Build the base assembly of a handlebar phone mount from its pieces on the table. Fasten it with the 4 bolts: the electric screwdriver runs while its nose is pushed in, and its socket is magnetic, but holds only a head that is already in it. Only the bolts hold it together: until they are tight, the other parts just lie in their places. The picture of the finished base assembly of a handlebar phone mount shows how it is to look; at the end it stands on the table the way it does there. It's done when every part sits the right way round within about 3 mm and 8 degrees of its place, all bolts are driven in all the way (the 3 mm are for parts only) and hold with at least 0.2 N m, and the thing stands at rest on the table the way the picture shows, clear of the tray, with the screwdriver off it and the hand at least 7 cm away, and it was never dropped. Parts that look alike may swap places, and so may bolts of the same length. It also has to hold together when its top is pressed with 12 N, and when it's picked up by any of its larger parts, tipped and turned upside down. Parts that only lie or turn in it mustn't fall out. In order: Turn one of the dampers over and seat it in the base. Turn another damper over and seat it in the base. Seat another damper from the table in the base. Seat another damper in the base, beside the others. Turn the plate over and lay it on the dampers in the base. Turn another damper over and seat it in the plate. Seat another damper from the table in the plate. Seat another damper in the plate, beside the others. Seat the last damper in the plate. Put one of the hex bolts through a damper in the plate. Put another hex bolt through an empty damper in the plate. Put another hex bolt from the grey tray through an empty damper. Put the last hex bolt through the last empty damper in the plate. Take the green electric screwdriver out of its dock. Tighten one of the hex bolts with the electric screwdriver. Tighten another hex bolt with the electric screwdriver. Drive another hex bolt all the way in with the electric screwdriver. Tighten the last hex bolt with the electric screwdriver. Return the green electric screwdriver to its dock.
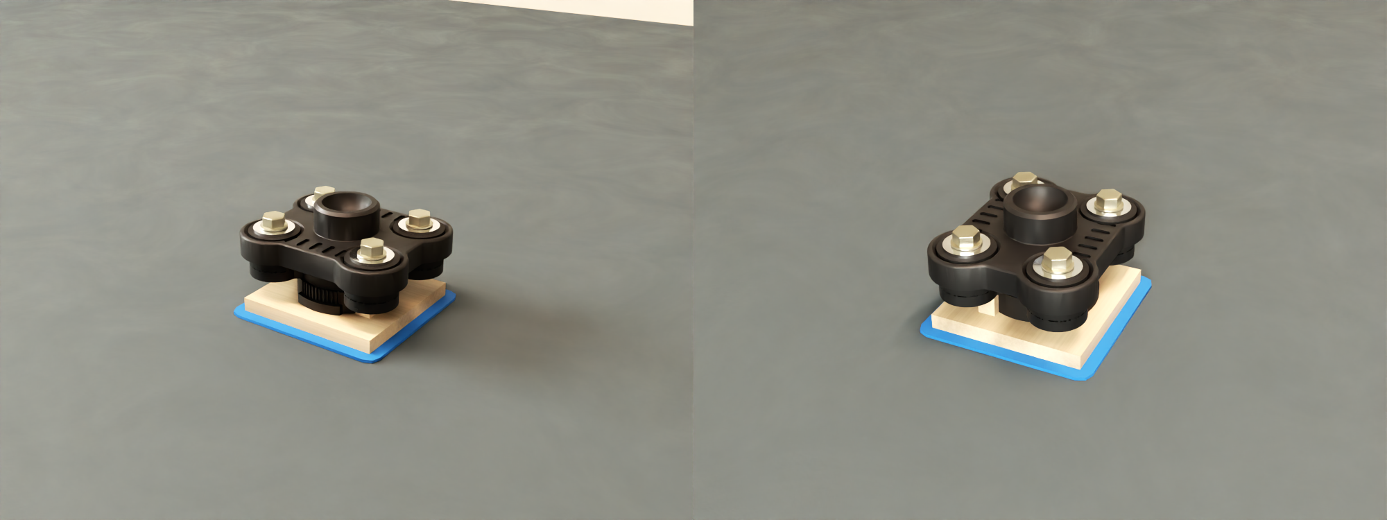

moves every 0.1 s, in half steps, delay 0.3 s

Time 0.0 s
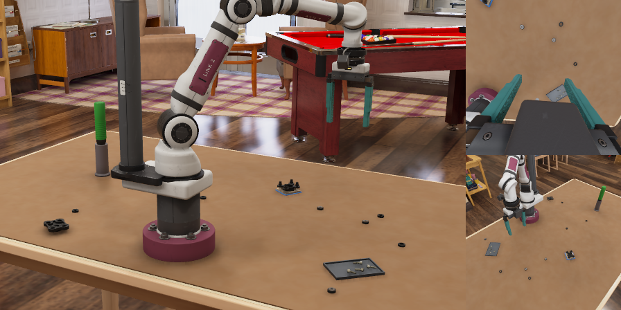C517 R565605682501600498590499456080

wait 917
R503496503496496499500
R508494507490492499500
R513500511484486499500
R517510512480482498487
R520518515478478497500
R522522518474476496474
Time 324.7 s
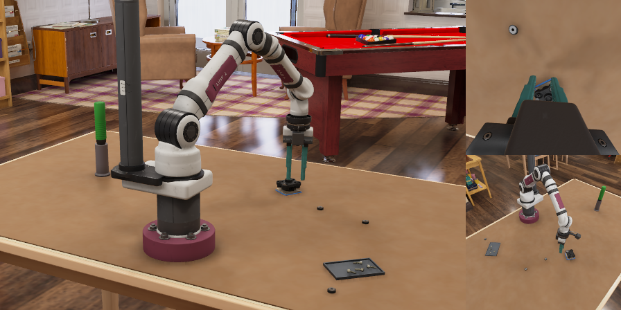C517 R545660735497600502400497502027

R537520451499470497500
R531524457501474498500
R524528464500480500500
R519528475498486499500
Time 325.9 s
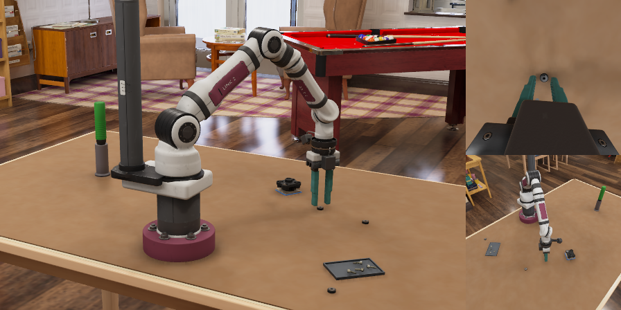C517 R560670716498600500408499460027

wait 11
R498504499
R498510499
R498514499
R499512497
R501508498
hold
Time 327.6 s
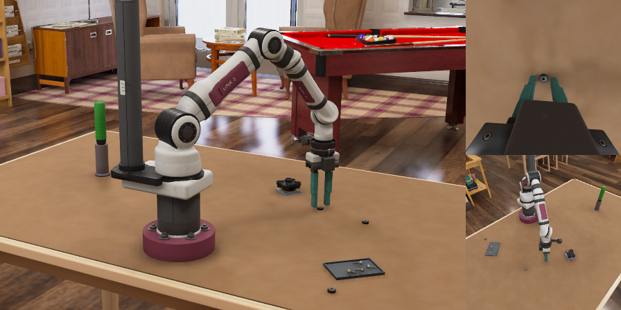C517 R559671716498600500408499460027

hold
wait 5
R500500500500498500473
hold
R500500500500500500500
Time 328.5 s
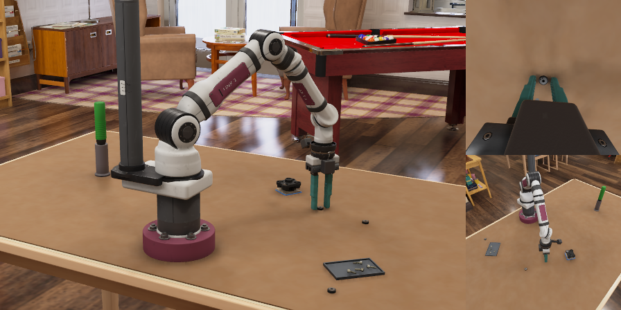C517 R559673715498600500408499460027

hold
hold
hold
hold
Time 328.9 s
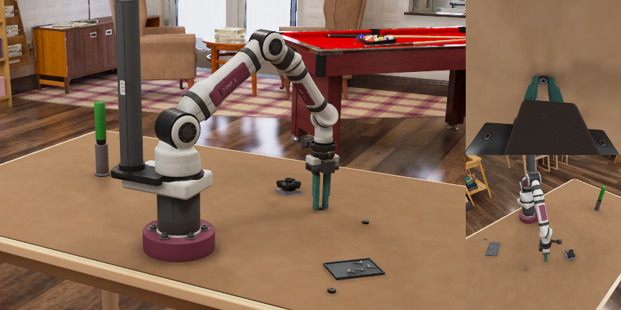C517 R559673715498600500409499460017

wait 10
R499494502
R499480502
R495466509501494503500
R490458524503484503500
R486458537503474503500
R482466549504470506500
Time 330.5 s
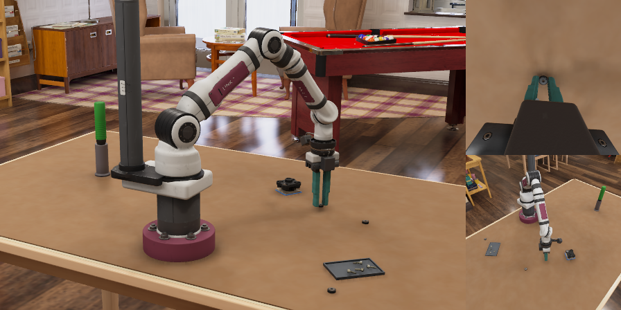C517 R559670716498600501409499459017

R483476553506466508500
R482484555506466506500
R482488555506466506500
R482490555506466506500
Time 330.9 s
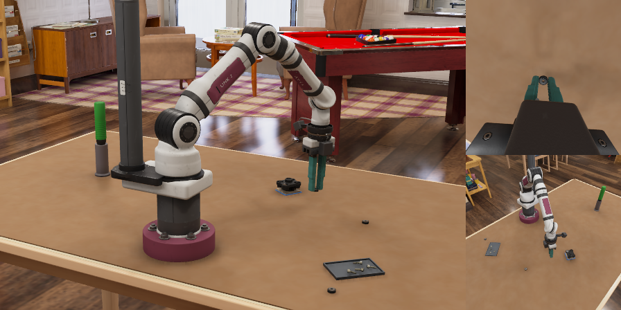C517 R556662725495600502418497442017

R482492555506466506500
R480496555507466504500
R483500551507466504500
R484504548507470504500
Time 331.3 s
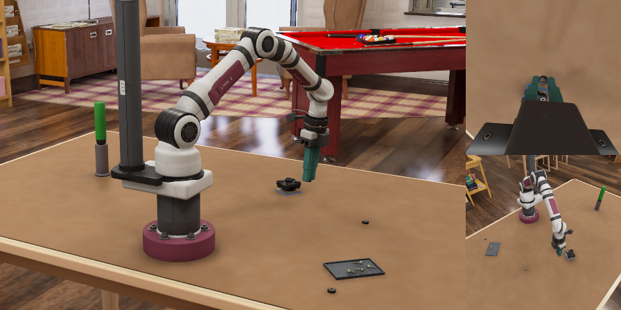C517 R552659737489599504436496423017

R487510540507474504500
R489516534505478504500
R492520525503484503500
R496520513
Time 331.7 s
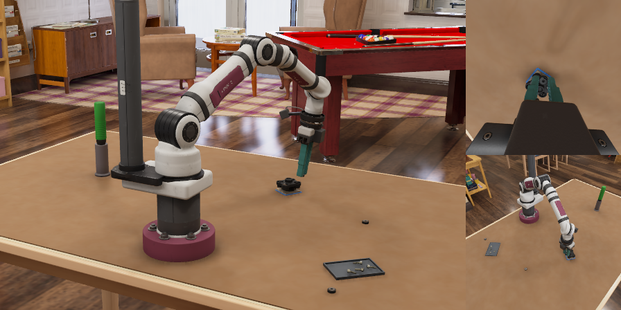C517 R548660748485599505456498410017

R497518503
hold
R500502500
hold
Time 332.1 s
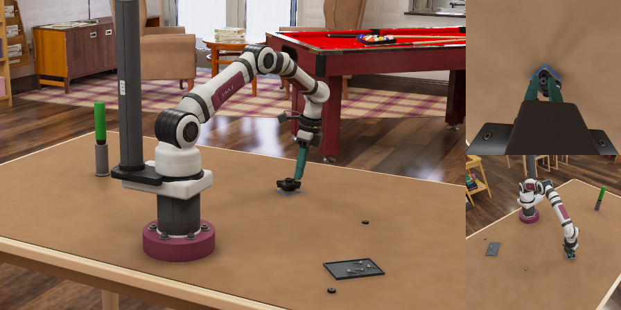C517 R546664753482598505465498406017

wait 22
R500502500
R499506497
R499508497
R500508500
R500506500
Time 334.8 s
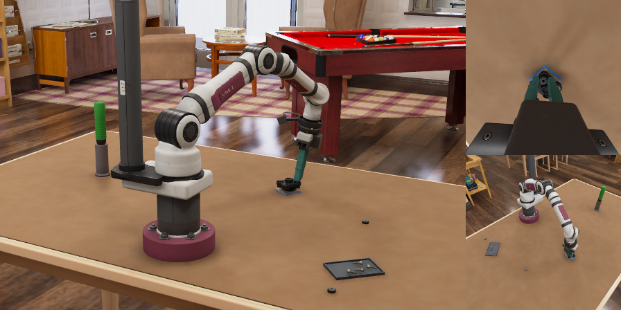C517 R546665753482598505465499406017

R500506500
hold
R500504500
R497504501
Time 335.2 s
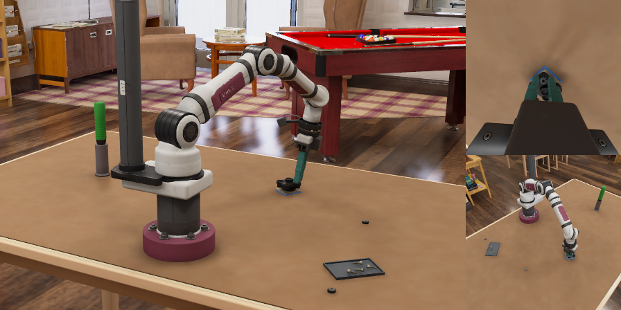C517 R546666753482598505465499406017

R497504501499498496500
R497504501497498491500
R497502501494500485500
R497502501492500480500
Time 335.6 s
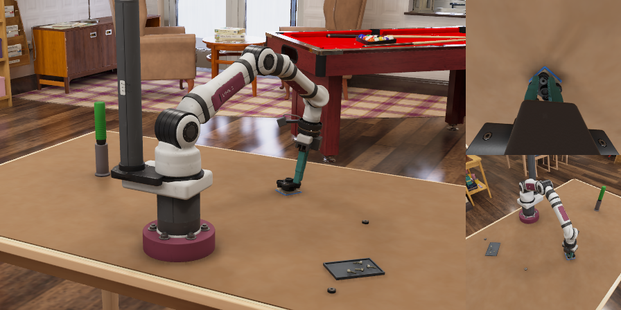C517 R546666753483598505465499406017

R498502499492500480500
R500502500
R502502501
R503504499500500500500
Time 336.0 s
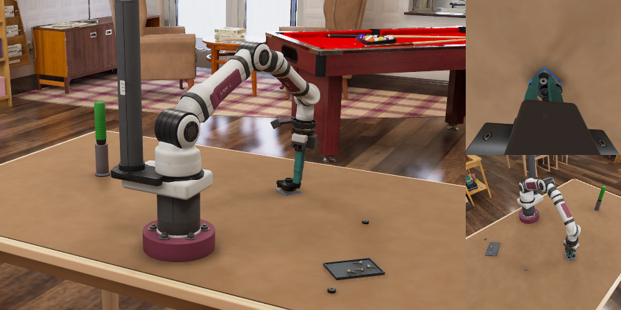C517 R546666753494600501465499406017

R501504498501500498500
R500504500
hold
hold
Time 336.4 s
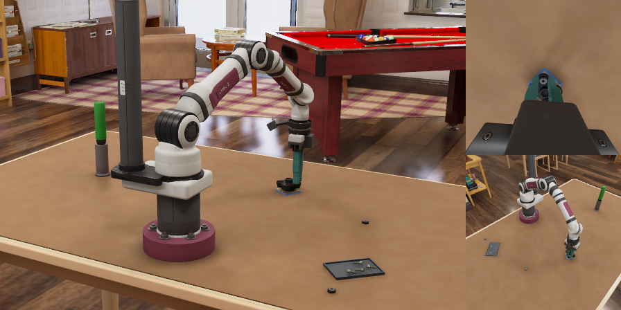C517 R546667753498600499465498406017

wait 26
R500502500
R500502500500500500515
R500502500500500500505
hold
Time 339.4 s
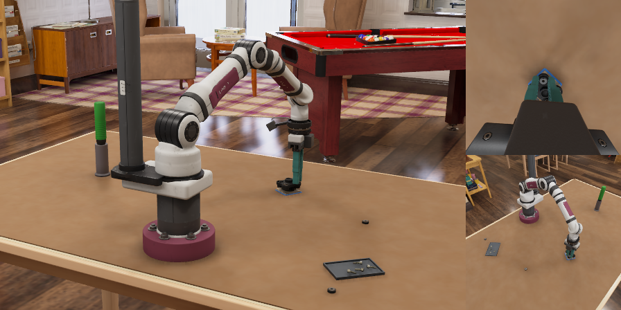C517 R546667753499600499465499406017

hold
hold
hold
hold
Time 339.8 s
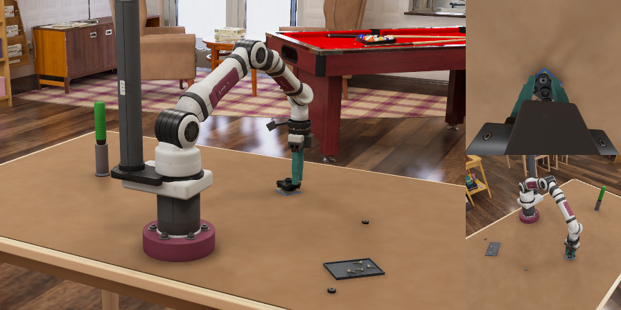C517 R546667753499600499465499406023

hold
hold
hold
hold
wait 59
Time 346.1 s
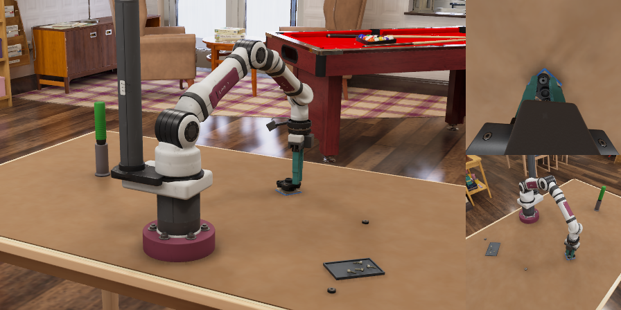C517 R546667753498600499465499406022

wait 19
R500496500
R501482498
R505468491500498500500
R519460473500492500500
R535460450500486500505
R545470433500482500500
R551482422498478499500
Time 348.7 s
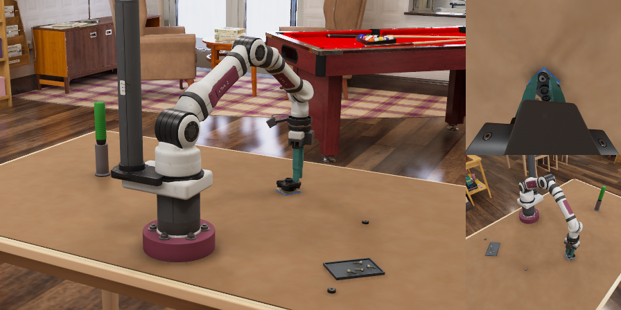C517 R546662751499600499467499406022

R552490418498476499500
R555496417498476499500
R556502419498476499500
R554506419497476501500
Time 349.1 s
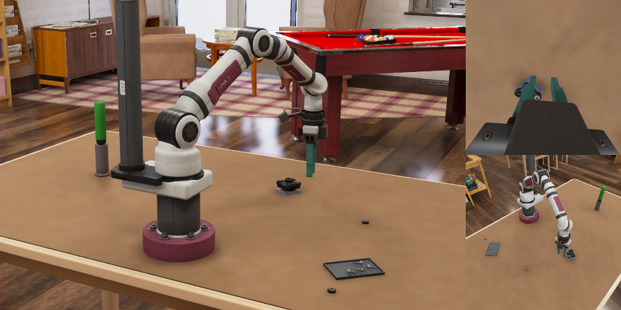C517 R555657739499600500478499402027

R554508419497476501500
R554512419498476499500
R556518419499476497500
R553522423499478497500
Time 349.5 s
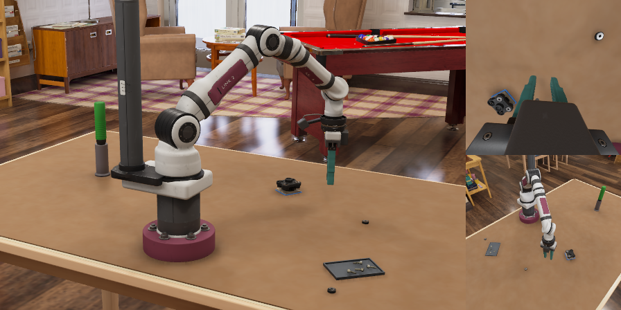C517 R566656722498600499496499400027

R546528431498482499500
R536534440498484499500
R528538454498488499500
R520536471499492497500
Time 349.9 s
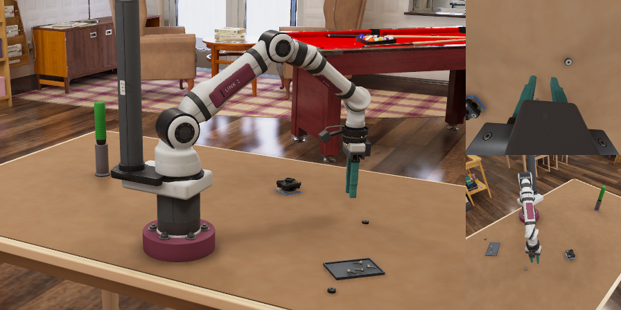C517 R577660705499600499513499401027

R511528485499494497500
R504520493
R503510497
hold
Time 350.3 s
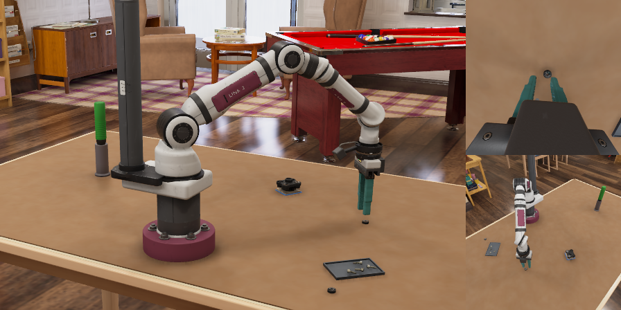C517 R583667695499600499523499403027

hold
hold
hold
hold
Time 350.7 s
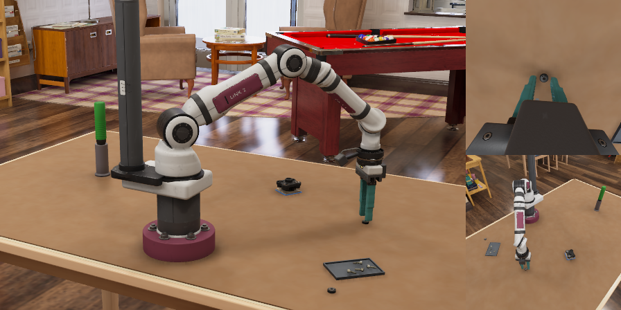C517 R584670694499600498524499403027

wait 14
R498506499
R499514497
R501514498
R500510500
R500504500
hold
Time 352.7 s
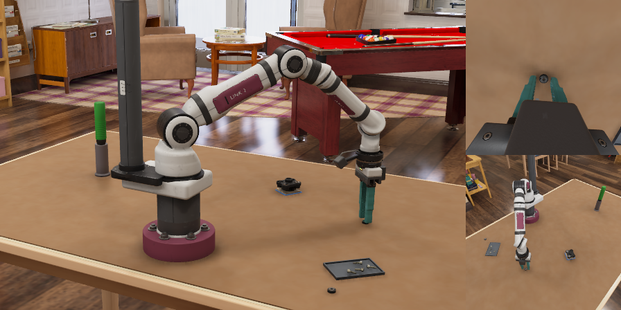C517 R584672693499600498524498403027

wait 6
R500500500500500500473
hold
hold
hold
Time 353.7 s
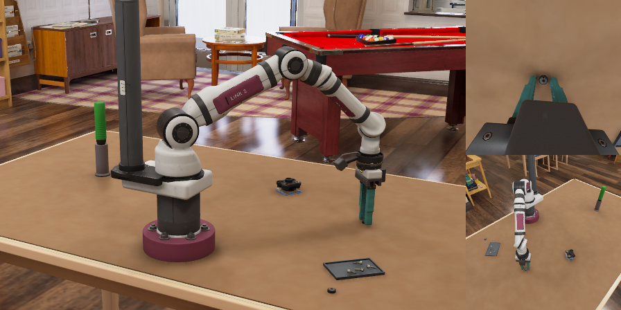C517 R584673693499600498524498403027

hold
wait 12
R500496500
R499482502
R495466509499496502500
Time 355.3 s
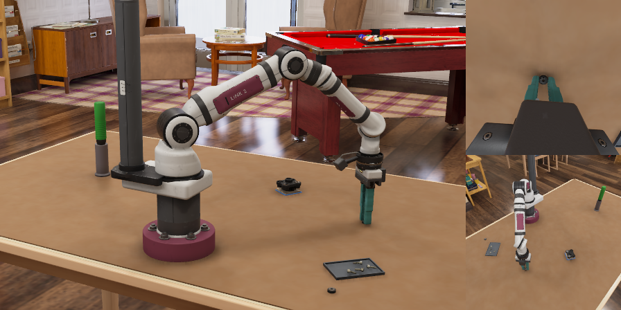C517 R584673693499600498524498403016

R484454524497490501500
R474448542497482503500
R462452559496476505500
R454460571498470506500
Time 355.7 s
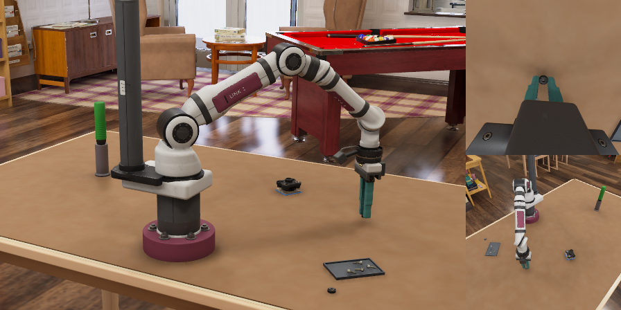C517 R583668695499600498526498403016

R449468578498468506500
R448474582496466507500
R448480582496466507500
R449486580498466508500
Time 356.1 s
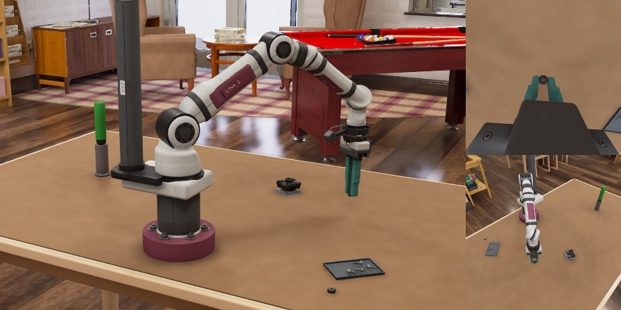C517 R572657710497600495546496411016

R451492581498466506500
R451496581496466505500
R448500582496464505500
R445504583498464506500
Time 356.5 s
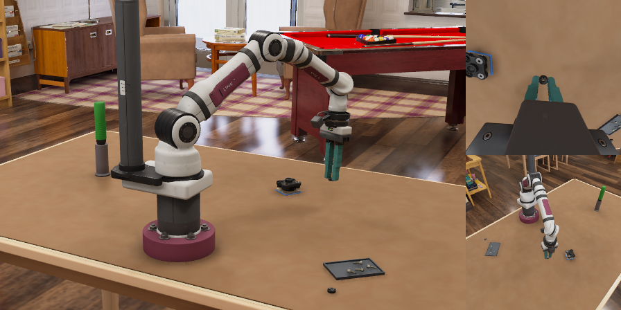C517 R562654726495599490565496424016

R445508583498466506500
R449514578498468506500
R457520568498472506500
R466526558499476504500
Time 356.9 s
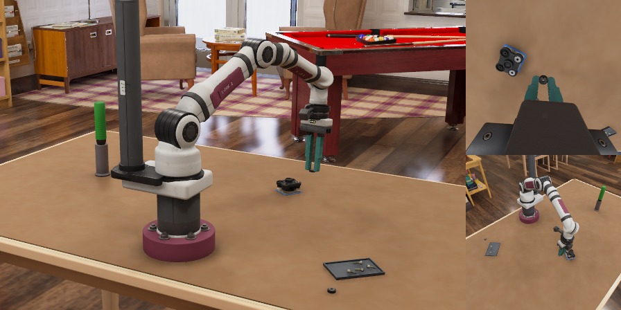C517 R550654743495599486583496444016

R475532544499482502500
R482534530501488503500
R491530516
R496522505
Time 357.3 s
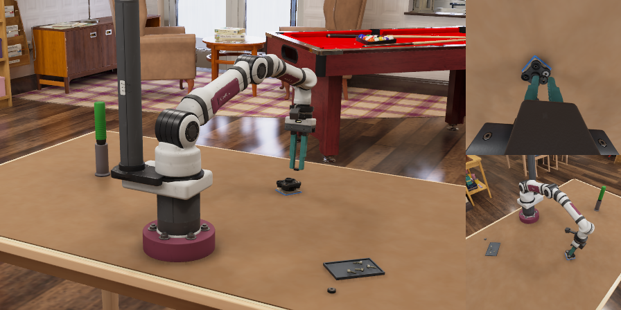C517 R541658756495598482592498461016

R499510502
hold
hold
hold
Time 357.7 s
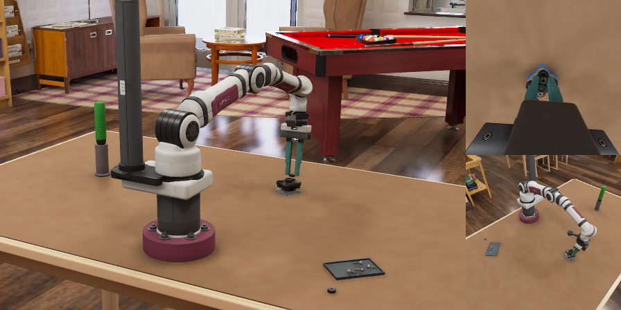C517 R539664759494598482594499465016

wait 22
R500502500
R500506500
R500508500
R500508500
R500506500
R500504500
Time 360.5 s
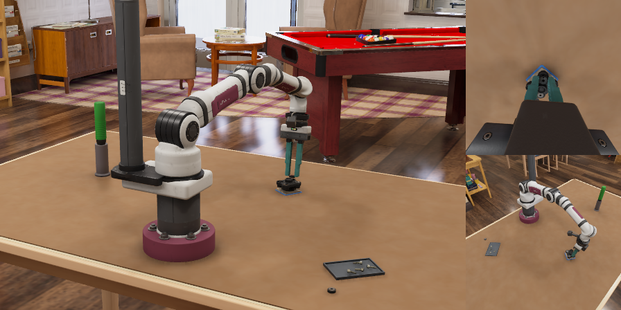C517 R539664759494598482594499465016

hold
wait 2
R499502497503498499500
R499502497508498496500
R499502497513500494500
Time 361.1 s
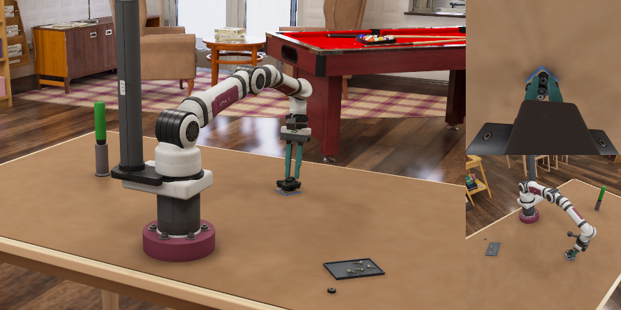C517 R539666759494598482594499465016

R499502497517500493500
R499502497519500494500
R499502497512500496500
R498504499
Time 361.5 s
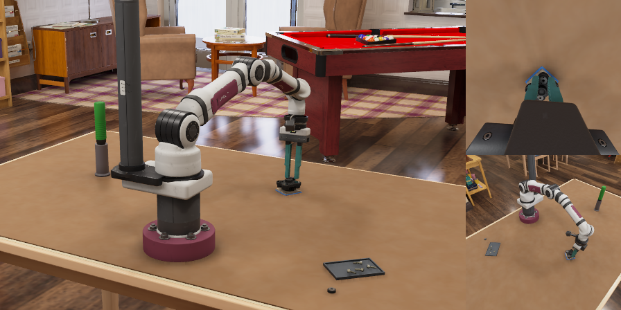C517 R539666759498599489594498465016

hold
R502502501500500500500
hold
R500500500
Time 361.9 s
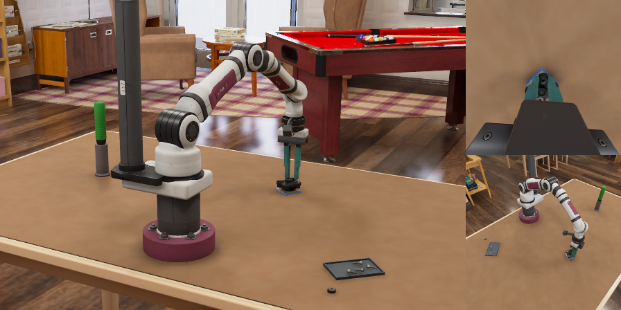C517 R539666759501600498594498465016

hold
hold
R500502500
hold
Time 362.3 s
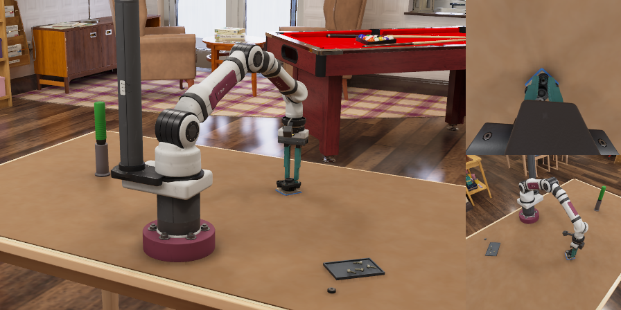C517 R539666759501600498594498465016

R500500500
hold
hold
hold
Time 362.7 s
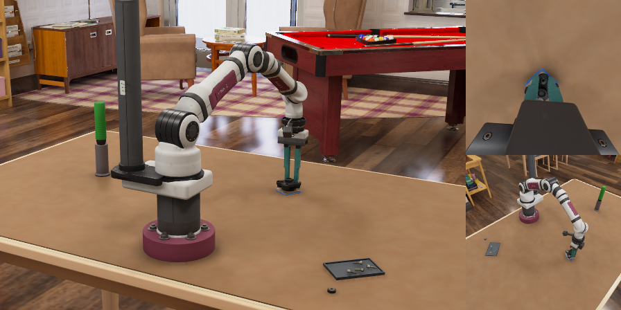C517 R539667759501600498594498465016

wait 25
R500500500500500500514
R500500500500500500505
hold
hold
hold
hold
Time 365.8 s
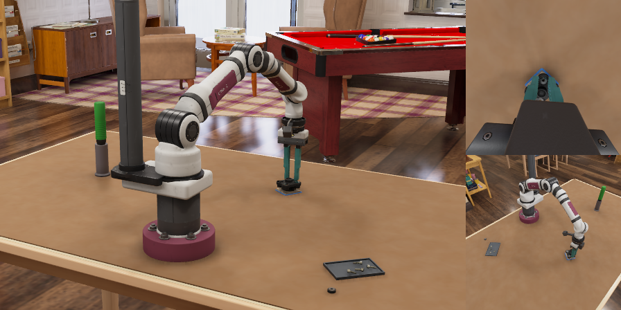C517 R539666759501600498594498465025

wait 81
R500490500
R501472498
R501462479500498500500
R503460453500496500506
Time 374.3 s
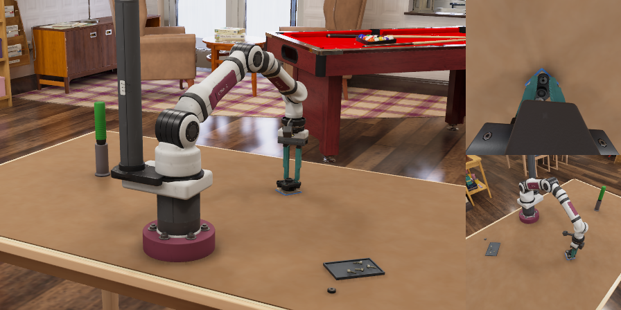C517 R539666759501600498594498465021

R507466428499492502500
R508474410499490502500
R507480401498490499500
R506482399498490499500
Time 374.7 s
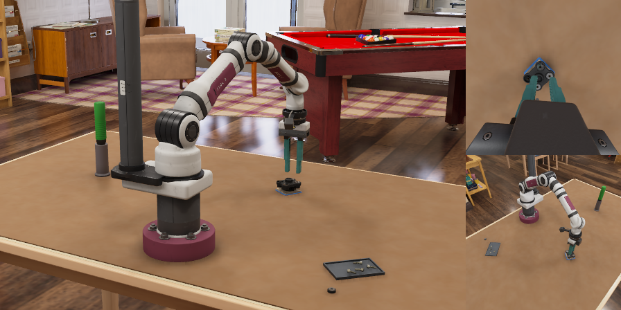C517 R539658752501600499594498467027

R506484399497488501500
R504490396496488501500
R503494394496490501500
R503494396497490501500
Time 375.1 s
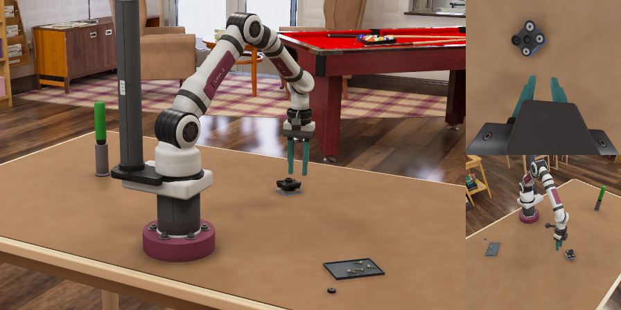C517 R541654731501600500597499475027

R502496398497490501500
R504496396496488501500
R506500397496488501500
R509504396498490499500
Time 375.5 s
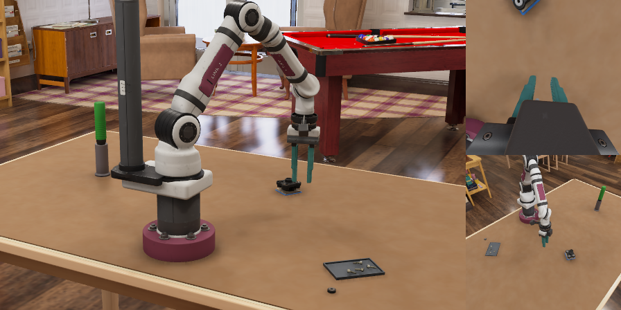C517 R541652709501600500598499483027

R509504396498490499500
R506502397496488501500
R504504398496488501500
R503508396496490499500
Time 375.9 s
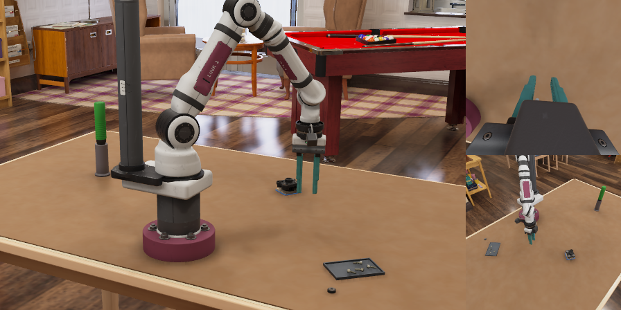C517 R543652687501600500600499490027

R505510394496490499500
R505510394496490501500
R504508396496488501500
R504506398496488499500
